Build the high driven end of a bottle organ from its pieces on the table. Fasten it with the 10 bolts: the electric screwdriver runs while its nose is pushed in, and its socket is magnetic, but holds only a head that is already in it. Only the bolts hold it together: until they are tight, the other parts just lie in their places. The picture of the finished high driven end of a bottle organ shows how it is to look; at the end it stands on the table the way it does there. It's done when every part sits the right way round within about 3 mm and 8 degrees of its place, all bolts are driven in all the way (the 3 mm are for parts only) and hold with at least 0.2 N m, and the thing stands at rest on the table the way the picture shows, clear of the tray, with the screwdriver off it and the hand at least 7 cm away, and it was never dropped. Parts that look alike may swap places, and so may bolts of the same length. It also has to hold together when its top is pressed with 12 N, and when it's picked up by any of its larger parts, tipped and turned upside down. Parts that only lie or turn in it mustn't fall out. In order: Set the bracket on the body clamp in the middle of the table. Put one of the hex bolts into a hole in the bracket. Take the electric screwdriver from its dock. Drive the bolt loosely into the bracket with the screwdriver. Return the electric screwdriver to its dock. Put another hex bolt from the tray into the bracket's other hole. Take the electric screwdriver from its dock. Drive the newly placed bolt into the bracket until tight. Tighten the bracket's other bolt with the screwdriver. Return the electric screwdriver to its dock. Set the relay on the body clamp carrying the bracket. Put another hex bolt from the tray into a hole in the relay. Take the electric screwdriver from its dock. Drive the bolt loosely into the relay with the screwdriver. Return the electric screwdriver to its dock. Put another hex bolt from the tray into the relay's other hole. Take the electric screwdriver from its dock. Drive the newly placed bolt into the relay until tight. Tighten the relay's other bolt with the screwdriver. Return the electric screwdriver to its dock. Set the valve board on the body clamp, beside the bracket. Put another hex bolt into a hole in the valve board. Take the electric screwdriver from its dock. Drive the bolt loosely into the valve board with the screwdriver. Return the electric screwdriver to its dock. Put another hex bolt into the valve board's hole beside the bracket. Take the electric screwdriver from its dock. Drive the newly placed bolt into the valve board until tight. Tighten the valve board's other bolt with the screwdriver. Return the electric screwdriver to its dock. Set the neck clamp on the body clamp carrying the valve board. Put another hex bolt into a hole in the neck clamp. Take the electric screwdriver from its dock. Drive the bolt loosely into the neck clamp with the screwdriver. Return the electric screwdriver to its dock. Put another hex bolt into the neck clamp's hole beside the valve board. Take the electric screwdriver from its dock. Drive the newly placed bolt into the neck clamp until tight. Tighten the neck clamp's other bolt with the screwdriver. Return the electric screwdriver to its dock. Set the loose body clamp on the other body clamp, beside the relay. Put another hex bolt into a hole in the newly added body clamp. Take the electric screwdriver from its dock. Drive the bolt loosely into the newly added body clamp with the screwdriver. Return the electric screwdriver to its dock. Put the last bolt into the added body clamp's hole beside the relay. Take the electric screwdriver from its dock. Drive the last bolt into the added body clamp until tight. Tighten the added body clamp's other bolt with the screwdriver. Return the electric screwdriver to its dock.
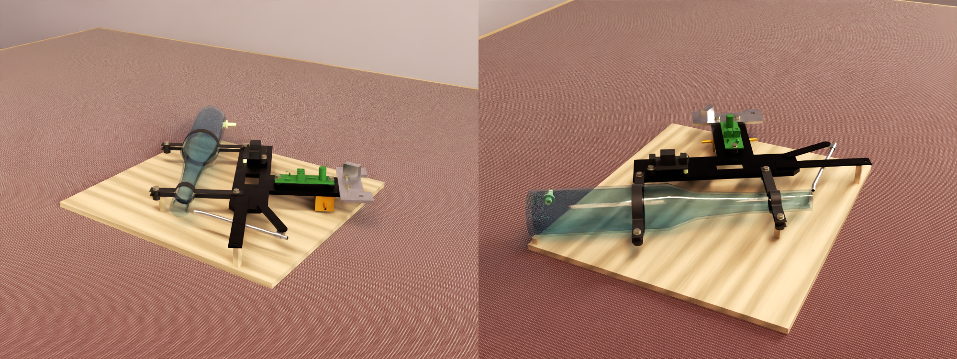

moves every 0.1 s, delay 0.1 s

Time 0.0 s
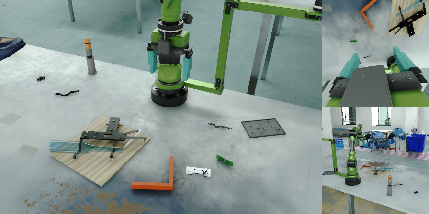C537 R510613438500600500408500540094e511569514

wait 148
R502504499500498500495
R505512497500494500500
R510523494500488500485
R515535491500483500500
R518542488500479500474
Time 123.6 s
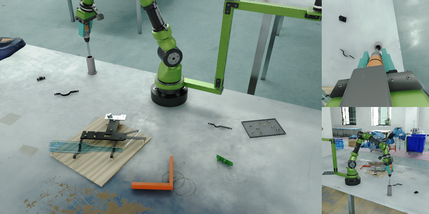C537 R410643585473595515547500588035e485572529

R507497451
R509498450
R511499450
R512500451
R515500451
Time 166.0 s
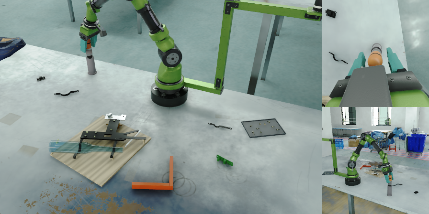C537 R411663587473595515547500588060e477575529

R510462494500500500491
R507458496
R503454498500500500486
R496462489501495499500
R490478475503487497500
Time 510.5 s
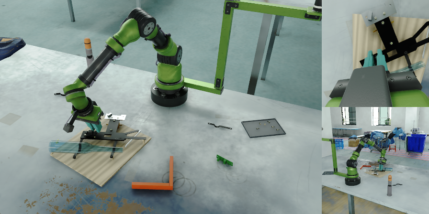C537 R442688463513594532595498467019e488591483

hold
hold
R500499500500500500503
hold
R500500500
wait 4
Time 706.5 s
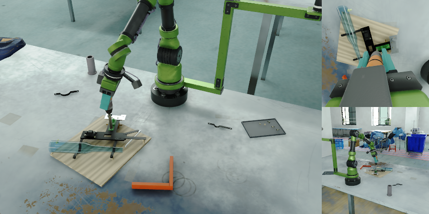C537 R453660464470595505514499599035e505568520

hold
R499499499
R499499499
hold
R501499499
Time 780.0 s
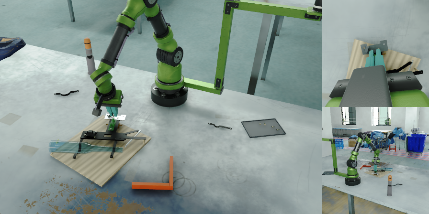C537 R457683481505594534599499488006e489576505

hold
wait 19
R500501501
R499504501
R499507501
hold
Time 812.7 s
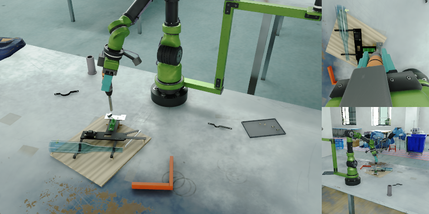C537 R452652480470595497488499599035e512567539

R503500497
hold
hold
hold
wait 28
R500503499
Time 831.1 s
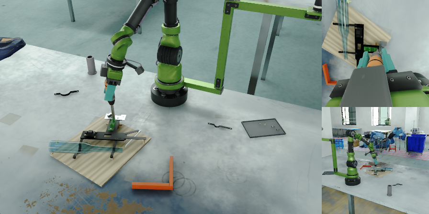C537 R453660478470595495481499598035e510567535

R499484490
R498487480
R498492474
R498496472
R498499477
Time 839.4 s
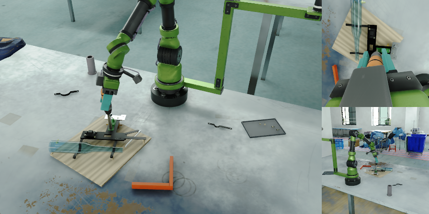C537 R452660463470595495481499598035e506568523

R500505500
R500505500
R500506500
hold
hold
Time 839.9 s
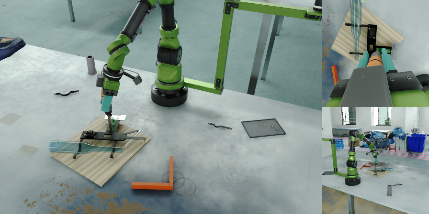C537 R452662463470595496481499598035e506568522

hold
R500504500
hold
hold
hold
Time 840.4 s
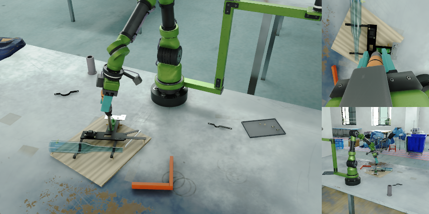C537 R452662463470595496481499598035e506568522

R500504500
hold
hold
hold
hold
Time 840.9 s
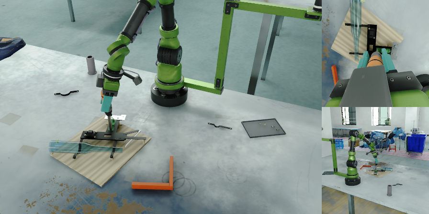C537 R452662463470595496481499598035e506568522

hold
hold
hold
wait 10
R500502500
R500499500
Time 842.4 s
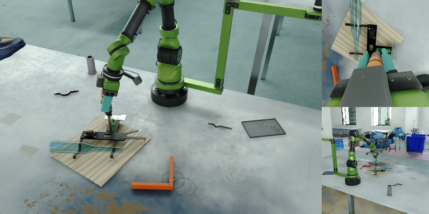C537 R452662463470595496481499598035e506568522

R500499500499498500500
R501500500499495500500
R501499500
R500498500500498500500
R500497499
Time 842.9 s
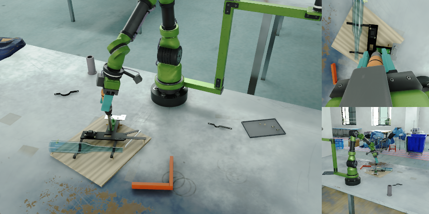C537 R452661463470595494477499597035e506568523

hold
R500497500
hold
hold
R500499500
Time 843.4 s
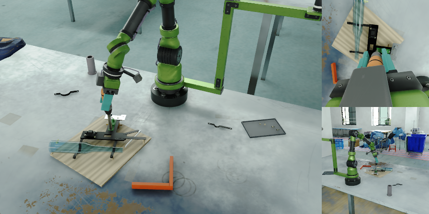C537 R452661463470595493476499597035e506568524

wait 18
R500495500
R500487500
R496481504500501500500
R490481513500503500500
R483482524500505500500
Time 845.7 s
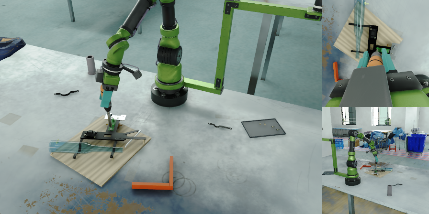C537 R452656463471595494476499597035e507567526

R476483534500507500500
R473485541500508499500
R473489545500508499500
R474491546500508500500
R476492547500509500500
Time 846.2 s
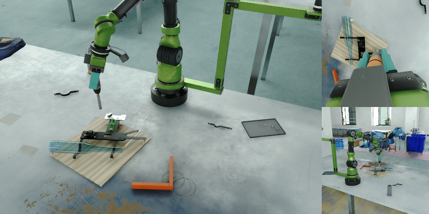C537 R439648481471596497489500599035e509567534

R478492547501509500500
R478490547501508500500
R478491547500508500500
R480493546500508500500
R482495546501508500500
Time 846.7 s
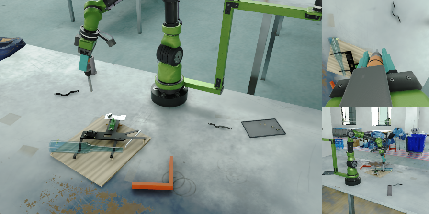C537 R426644506471596501504500600035e511567538

R482495547501508500500
R483495548500508500500
R485495549500508501500
R487497549501508501500
R488500549501508501500
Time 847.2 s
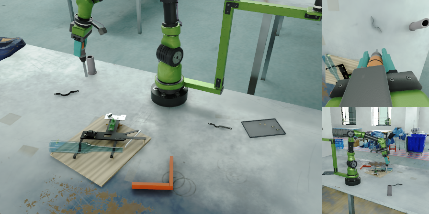C537 R418642529472596505517500598035e508567536

R490500549500508500500
R491497549500508500500
R492496549500507501500
R495497550501507501500
R497499550501508501500
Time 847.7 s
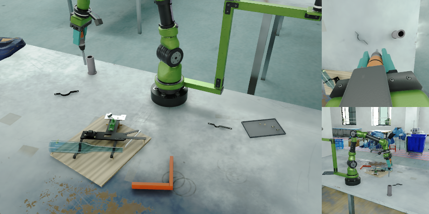C537 R411641555472596509531500595035e500568532

R499501548501508501500
R500502544501507501500
R501501538500506501500e483505506
R501501530500504501500
R500501521500503500500
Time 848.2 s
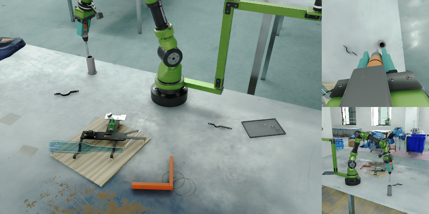C537 R410641580472595514544500590035e489570532

R499500512
hold
hold
hold
hold
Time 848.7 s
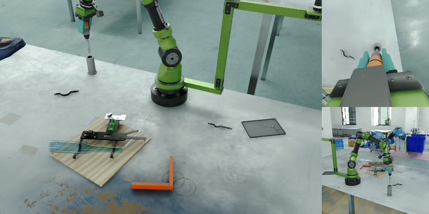C537 R410642588473595514547500588035e485571533

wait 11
R500500500
R500506500
R500513500500500501500
R500521500e491503495
R500526500
R500529499
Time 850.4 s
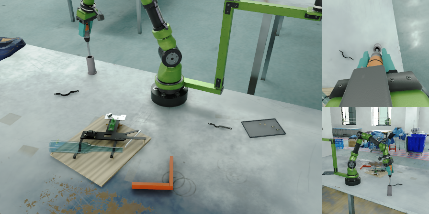C537 R409647589472595514547501588035e484572532

R500530500
R500528500
R501524501e486507496
R500518500
R499514500
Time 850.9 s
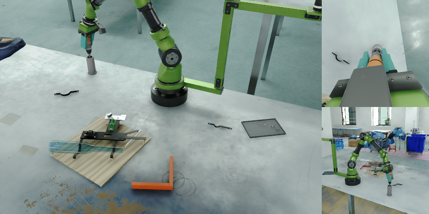C537 R409662589472595514547501588035e476575531

R500512500
R501511499500501500521
R501507500e495503497
hold
hold
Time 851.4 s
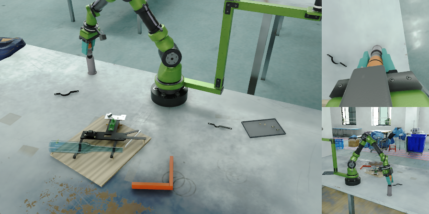C537 R409669588472595515548501588035e473577531

hold
hold
hold
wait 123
R501495499
R503486497
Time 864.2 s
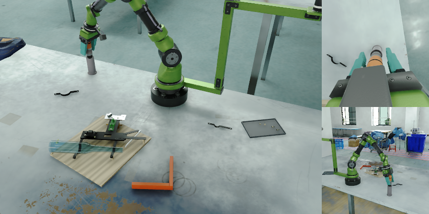C537 R410669589472595515548500588056e473577530

R506476495500499500506
R508469493
R509464493500500500503
R509462494
R508458497500500499496
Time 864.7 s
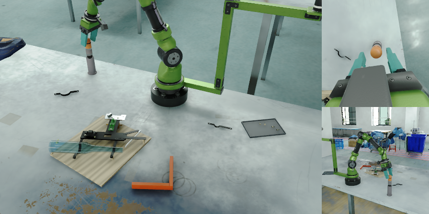C537 R413656586471595515547500588058e483572529

R504453499
R498459492500499499500
R491478473501495499500
R486494457502492498497
R485502449502491497507
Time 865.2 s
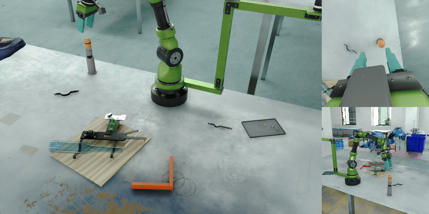C537 R413635577472595515543499590051e494569530

R489504448501491497500
R494503448501490497500
R497503449501490497500
R499504448501490497500
R500504448501490497496
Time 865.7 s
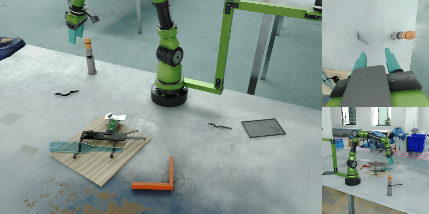C537 R409637550475596513526494596051e498568528

R500504447501490497500
R502505447501490497495
R505505447502490497500
R510505447501490497500
R515506448501490497500
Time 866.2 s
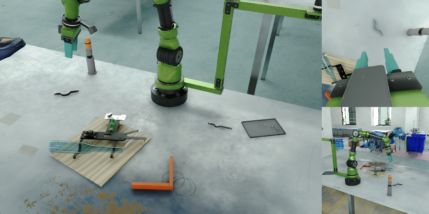C537 R411640521478597512508489599046e500568524

R518507450501490497500
R519508453501490497500
R522508454501490497497
R525508454501490497500
R527507455500489497505
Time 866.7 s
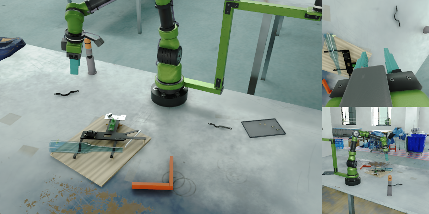C537 R422643496481598511488487598046e502568521

R530506456500489497500
R533507458501490497500
R536509461501490497500
R538510465500489497500
R540509467500489497500
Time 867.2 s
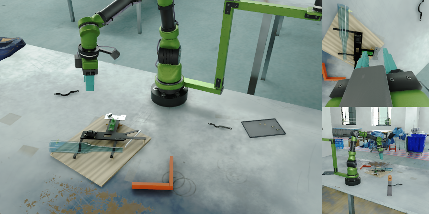C537 R440648474484598509469486594041e504568519

R541509469500489498497
R542510471500489498500
R543510472500489497495
R545511474501489497505
R546512477501489497500e510501493
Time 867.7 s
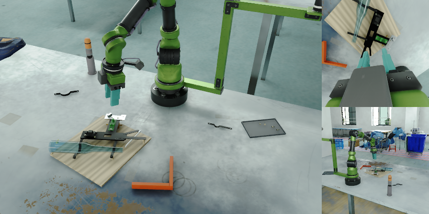C537 R463653458487599507450488585036e508568518

R546513481500489497500
R548513485500489497500
R551512489500488497500
R554511493500488497497
R553512497500489497507
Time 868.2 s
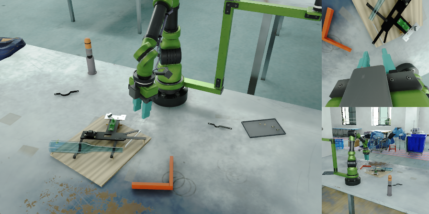C537 R489660450490599505432489572033e512569515

R551513499500489497500
R550513500500488497500
R549514503500488498500
R548515508499488498500
R548516512499488497500
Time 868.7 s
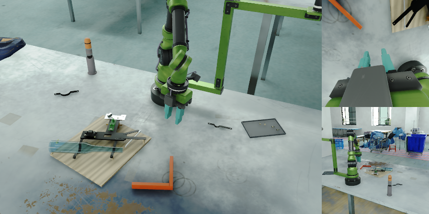C537 R517667451493600504418492556033e516569516

R548517514500488497500
R548518517500488497500
R546519521499488498500
R543521523499489498500
R539524524499489498500
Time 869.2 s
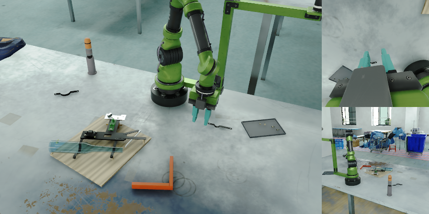C537 R539675460496600502408496538033e520569516

R534524523500490498500e508503491
R529521520500491498500
R522516516500493498500
R516510512500495498500
R509506507500497499500
